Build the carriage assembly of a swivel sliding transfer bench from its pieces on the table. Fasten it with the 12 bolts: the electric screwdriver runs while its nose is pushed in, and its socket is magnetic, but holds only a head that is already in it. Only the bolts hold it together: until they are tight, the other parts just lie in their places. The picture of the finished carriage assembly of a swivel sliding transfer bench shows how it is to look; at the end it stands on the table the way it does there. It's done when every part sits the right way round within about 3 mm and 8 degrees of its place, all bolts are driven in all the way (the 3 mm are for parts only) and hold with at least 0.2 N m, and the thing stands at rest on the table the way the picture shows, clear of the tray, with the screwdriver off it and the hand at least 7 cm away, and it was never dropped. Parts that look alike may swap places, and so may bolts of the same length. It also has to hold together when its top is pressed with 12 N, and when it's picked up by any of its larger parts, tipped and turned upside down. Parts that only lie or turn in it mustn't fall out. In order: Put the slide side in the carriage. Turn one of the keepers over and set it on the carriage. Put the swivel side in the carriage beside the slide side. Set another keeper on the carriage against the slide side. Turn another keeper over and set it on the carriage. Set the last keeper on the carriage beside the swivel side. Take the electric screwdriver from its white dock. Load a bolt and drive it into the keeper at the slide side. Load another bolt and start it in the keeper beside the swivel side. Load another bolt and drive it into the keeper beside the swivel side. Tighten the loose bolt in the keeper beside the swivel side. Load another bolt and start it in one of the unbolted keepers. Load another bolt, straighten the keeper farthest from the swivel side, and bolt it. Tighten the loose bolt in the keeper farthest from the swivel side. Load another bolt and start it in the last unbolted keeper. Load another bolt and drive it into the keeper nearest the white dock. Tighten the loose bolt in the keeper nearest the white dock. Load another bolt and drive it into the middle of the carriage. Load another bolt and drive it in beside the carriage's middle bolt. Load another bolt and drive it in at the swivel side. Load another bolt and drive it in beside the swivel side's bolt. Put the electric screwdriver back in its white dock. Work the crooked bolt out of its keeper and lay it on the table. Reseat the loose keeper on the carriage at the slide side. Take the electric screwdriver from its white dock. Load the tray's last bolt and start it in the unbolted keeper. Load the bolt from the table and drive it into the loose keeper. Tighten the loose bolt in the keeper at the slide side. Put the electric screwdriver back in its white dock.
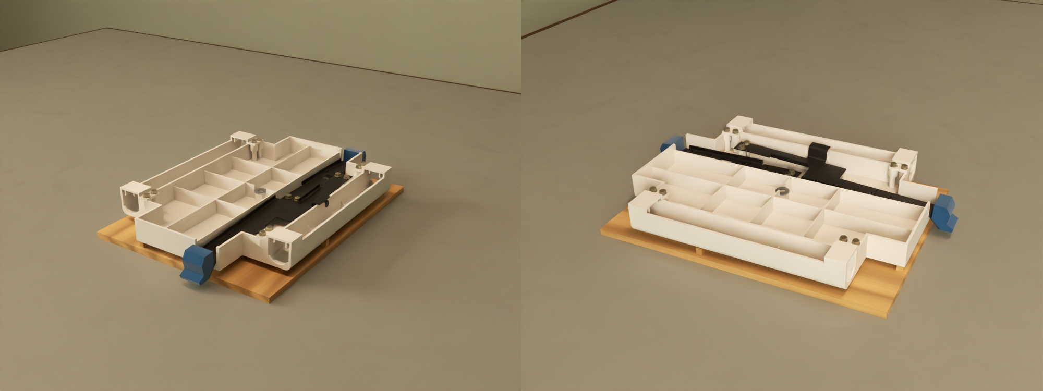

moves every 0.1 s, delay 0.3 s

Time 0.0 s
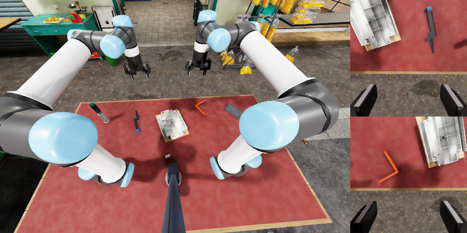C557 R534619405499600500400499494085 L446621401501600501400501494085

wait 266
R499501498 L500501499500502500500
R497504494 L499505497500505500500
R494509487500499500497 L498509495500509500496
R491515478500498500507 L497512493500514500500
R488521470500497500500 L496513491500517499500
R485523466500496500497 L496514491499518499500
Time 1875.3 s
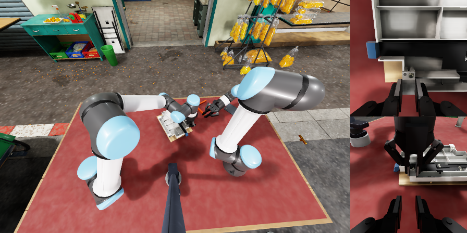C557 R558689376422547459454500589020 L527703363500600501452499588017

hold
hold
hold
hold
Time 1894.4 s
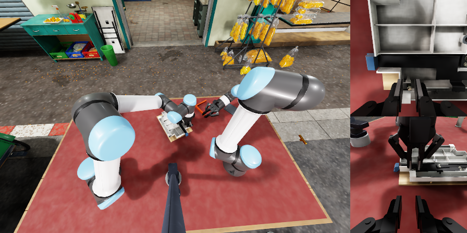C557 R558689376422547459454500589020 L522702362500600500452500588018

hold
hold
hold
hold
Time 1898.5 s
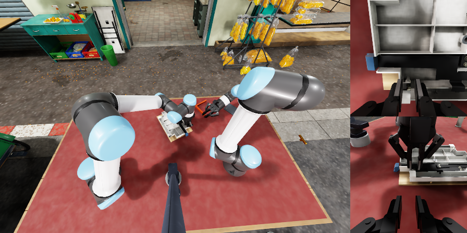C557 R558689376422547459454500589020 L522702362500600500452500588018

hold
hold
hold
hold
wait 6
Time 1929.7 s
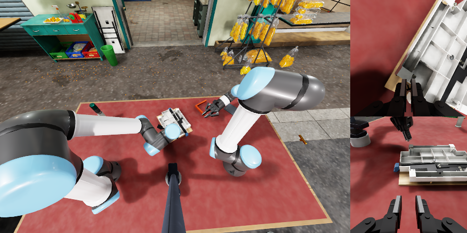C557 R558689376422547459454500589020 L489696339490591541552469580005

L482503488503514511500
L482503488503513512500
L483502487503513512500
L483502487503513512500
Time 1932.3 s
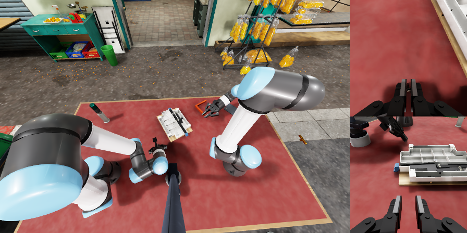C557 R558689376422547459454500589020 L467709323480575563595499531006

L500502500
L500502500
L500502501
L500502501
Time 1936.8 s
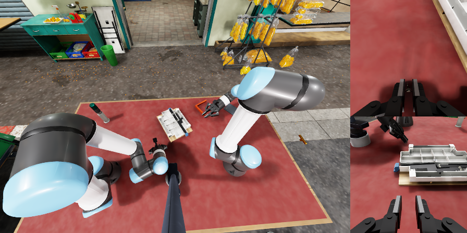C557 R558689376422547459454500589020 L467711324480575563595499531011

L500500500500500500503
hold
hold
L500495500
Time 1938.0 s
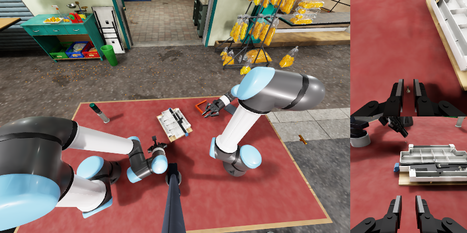C557 R558689376422547459454500589020 L467702324480575563595499531014

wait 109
R499500500500500499500 L500498500
R495499498502500496500 L501492500
R491498496505500493505 L499485500500500500504
R487497494507499489500 L493475503499498499500
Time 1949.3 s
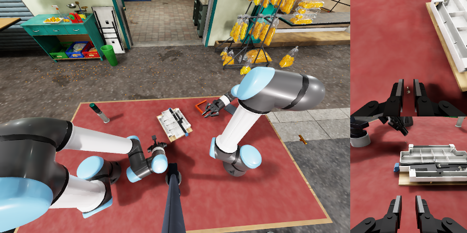C557 R558689376422547459454500589020 L467701324480575563595499531014

R483496492508499485504 L484469509498497498500
R482495491509499484500 L472473515496495497500
R483495491510499484500 L462480519494492496504
R483496492510500484500 L458483520493491495500
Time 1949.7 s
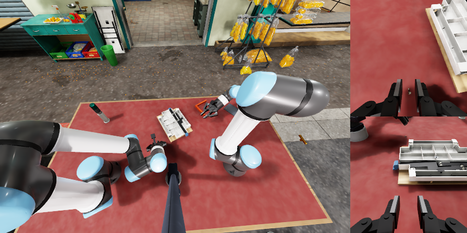C557 R553688374429560462453500588025 L465692325480576562595498532018

R482495492510500484503 L457483520493491495503
R483495493509499485500 L458482520494491495500
R483495493509499484504 L457481522494491495504
R483495493510500485500 L456482522494491496500
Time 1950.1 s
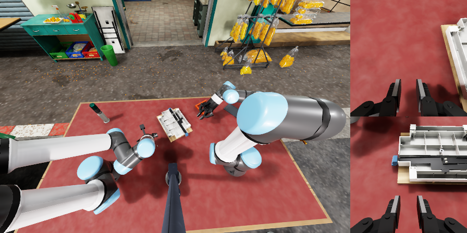C557 R545686370447580471451500587024 L449683333480582553590495542025

R483494493510500485500 L456483521494491496504
R483494493509499484500 L455484521494492495500
R483495492509499484504 L454483522494492495503
R483498492509499485500 L455483521494491495500
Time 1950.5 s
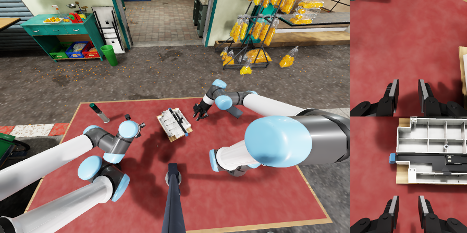C557 R536684367471594483450500587029 L428675344481589541583492556031

R484502493509499486500 L455482522494491495504
R488512495507500490500 L456482522494492495500
R493522496504500494500 L457483521494492495503
R497523498 L456483521494491495500
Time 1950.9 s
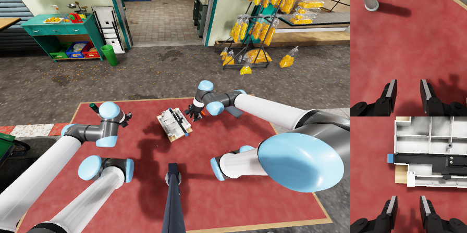C557 R530683364491599494449500586033 L410668353483593532575491565039

R499516500 L456482521494491495504
R500508500 L456482522494492495500
L456482522494492495504
L456482522494492495500
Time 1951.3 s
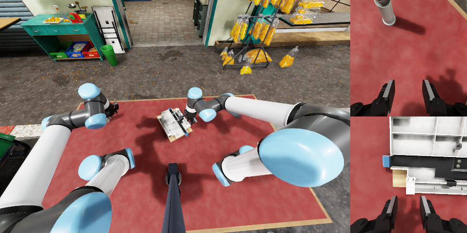C557 R527691363500600499449501586033 L391660363487597521566492575045

L456482522494491495503
L457484522494492496500
L458487521494492496500
L465497517495493496500
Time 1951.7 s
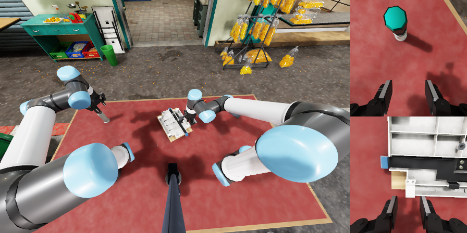C557 R527692363499600499449500586033 L371652373494599511556494583051

L475508512496495497500
L488514506
L497514501500500500505
L501509499
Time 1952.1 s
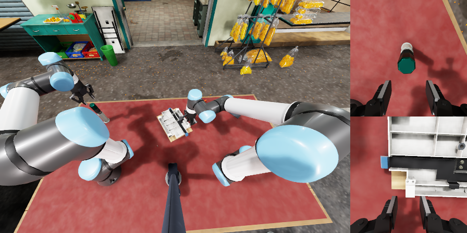C557 R527692362499600499449500586033 L355649381500600502546498589050

hold
hold
L500500500500500501497
hold
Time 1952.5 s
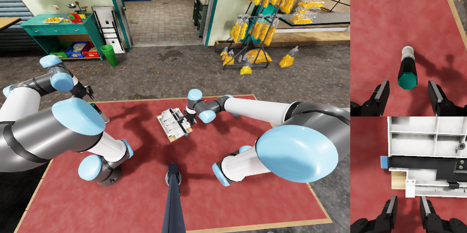C557 R527692363499600499449500586033 L353654382501600501545498589055

L500500500500500500500
hold
hold
hold
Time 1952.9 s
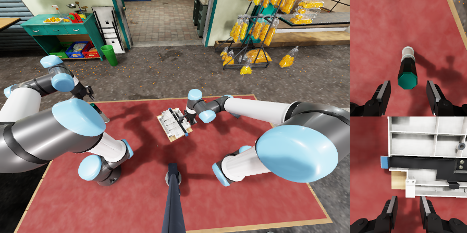C557 R527692362499600499449500586033 L353654382500600501545499589052

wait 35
R500501501500500500503
R500506501500500500503
R501512501500500499495
R501517502
R500519502501501500500
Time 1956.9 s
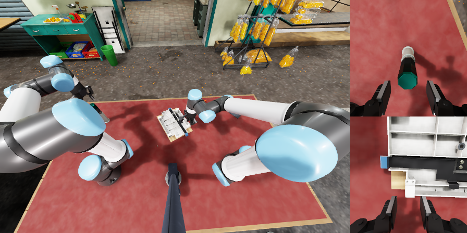C557 R527694363500600499449500586035 L353654382500600501545499589052

R500515500
R500510499
R500507500
R500506500
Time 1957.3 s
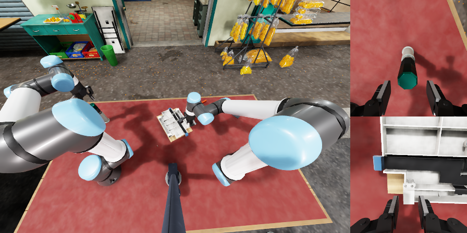C557 R527701363500600500450500586029 L353654382500600501545499589052

R500504499
hold
hold
R500499500500500500495
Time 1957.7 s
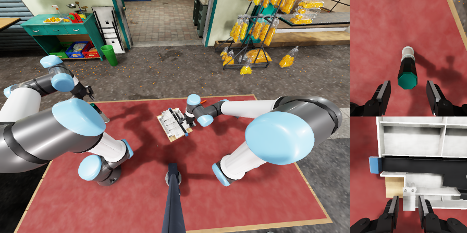C557 R527703363500600500450500586029 L353654382500600501545499589052

hold
hold
hold
R500500500500500500485
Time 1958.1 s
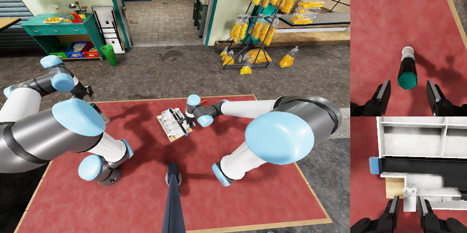C557 R527703363500600500450500586024 L353654382500600501545499589052

hold
hold
hold
hold
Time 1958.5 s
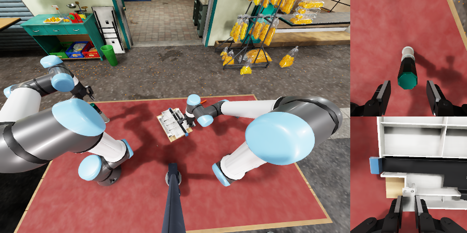C557 R527703363500600500450500586017 L353654382500600501545499589052

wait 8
R500498501
R501497501
hold
R500499499
hold
hold
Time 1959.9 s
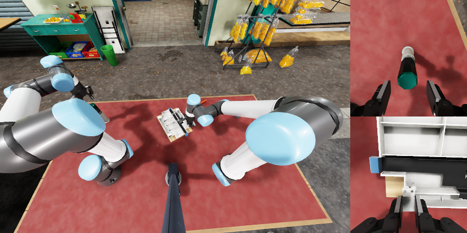C557 R528702363500600500449500586017 L353654382500600501545499589052

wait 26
R499501501500501500500
R498502501500503500500
R498502501500503500500
R499502500
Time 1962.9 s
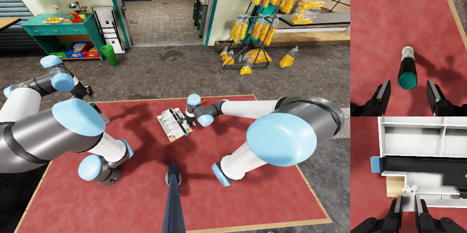C557 R527702363500600500450500586017 L353654382500600501545499589052

R500502500
R500503500
hold
hold
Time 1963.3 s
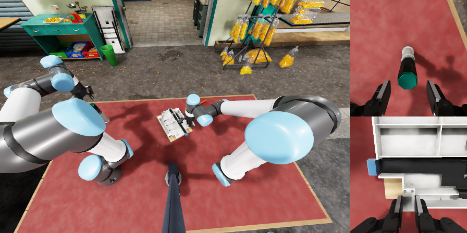C557 R527703363500600500452500588017 L353654382500600501545499589052

R500502500
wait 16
R500501500
R500501500500500499514
R500500500500500500504
hold
hold
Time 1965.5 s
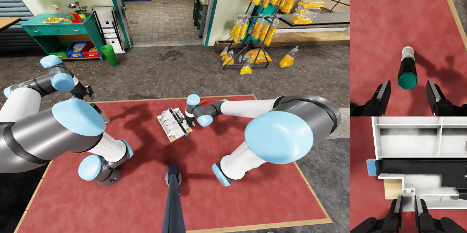C557 R527703363500600500452500588017 L353654382500600501545499589052

R500500500500500499508
hold
hold
hold
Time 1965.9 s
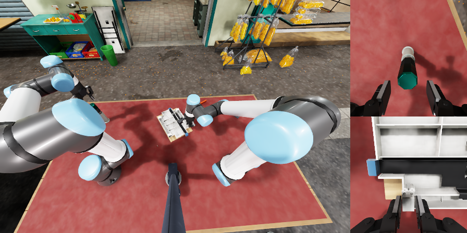C557 R527703363500600500452500588024 L353654382500600501545499589052

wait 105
R500500500499500501503
R501500500499500502500
R501499500498500503496
R501498500498500504500
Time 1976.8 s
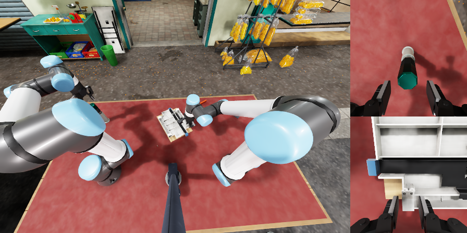C557 R527703363501600500452500588029 L353654382500600501545499589052

R501499501498500505500
R502500501497499505500
R502501501497499504500
R501501501498500504500
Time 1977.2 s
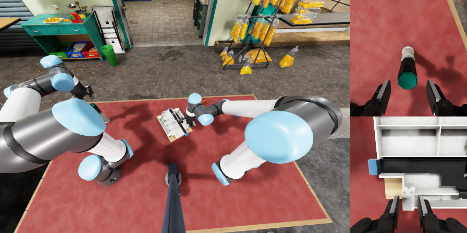C557 R527702364494600497452500588026 L353654382500600501545499589052

R501502500498500504500
R501502500498500504503
R501502500498500503503
R501501500499499502496
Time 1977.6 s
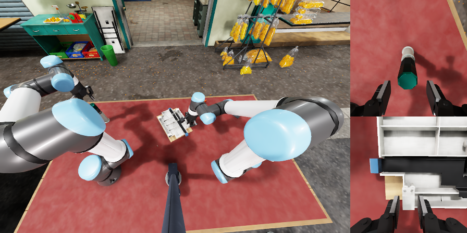C557 R528702364489599494452500588027 L353654382500600501545499589052

R500500500500500499500
hold
hold
hold
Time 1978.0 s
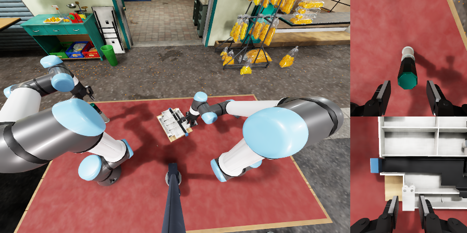C557 R528703364485599492451500587024 L353654382500600501545499589052

hold
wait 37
R500501500500500500496
R500500500
hold
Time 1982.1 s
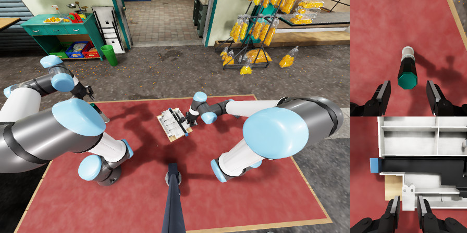C557 R528703364486599492452500587025 L353654382500600501545499589052

R500500500500500500489
hold
R499501500
hold
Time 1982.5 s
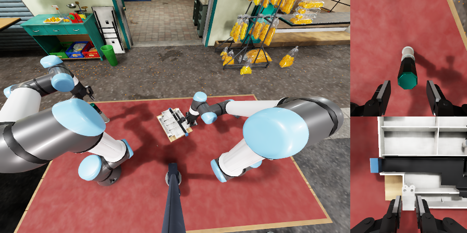C557 R528703364486599492452500587016 L353654382500600501545499589052

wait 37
R500500500501500498500
R500500500502500497500
R500499500503500495500
R500498500503500494500
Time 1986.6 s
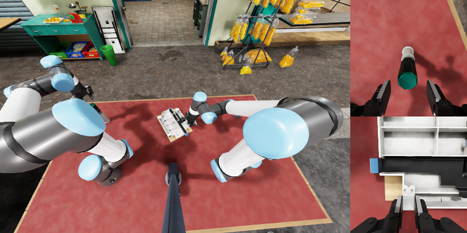C557 R528703364487599492452500588016 L353654382500600501545499589052

R499498500503500493500
R499498500503500493500
R499498499503500495500
R498498499502500497500
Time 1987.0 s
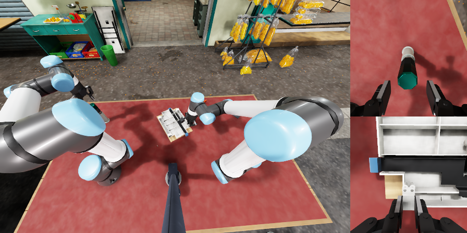C557 R528702364494600496452501587016 L353654382500600501545499589052

R498498500501500499490
hold
R500500500
R500500500500500500510
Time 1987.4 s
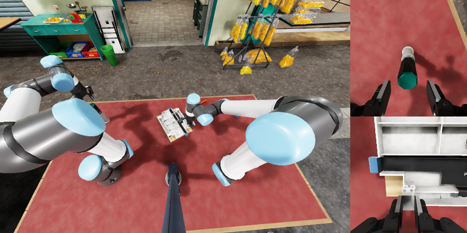C557 R527701364501600500452501588016 L353654382500600501545499589052

R500500500
hold
hold
hold
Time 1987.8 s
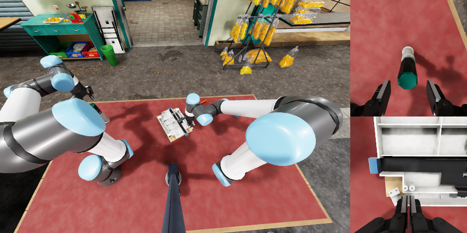C557 R527701364501600500452501588009 L353654382500600501545499589052

hold
hold
hold
hold
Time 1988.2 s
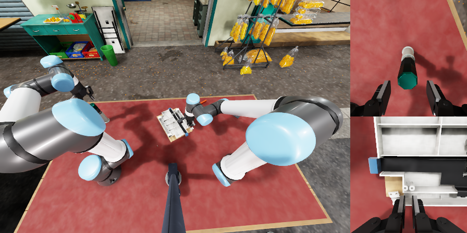C557 R527701364501600500452501588010 L353654382500600501545499589052

hold
hold
hold
hold
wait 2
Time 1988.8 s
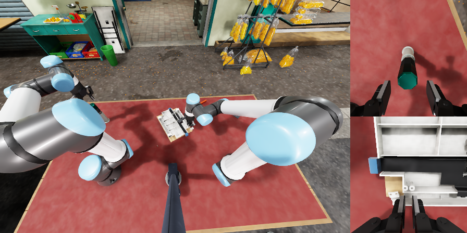C557 R527701364501600500452501588010 L353654382500600501545499589052

hold
hold
hold
hold
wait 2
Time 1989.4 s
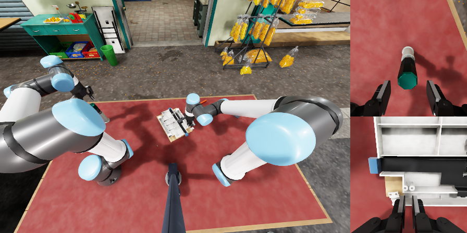C557 R527701364501600500452501588010 L353654382500600501545499589052

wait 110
R500495500
R500489499500500500503
R501486499499505501500
R503487500498512502506
R504493500497516502500
R504499499497517502504
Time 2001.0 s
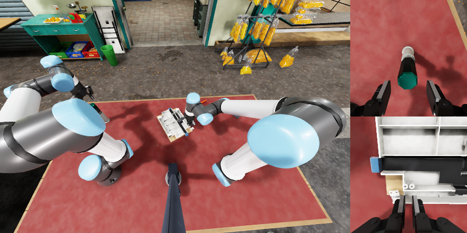C557 R527698363501600500452501588013 L353654382500600501545499589052

R504502499497518502500
R505502499498518502503
R505502500498518502500
R505502500497517502504
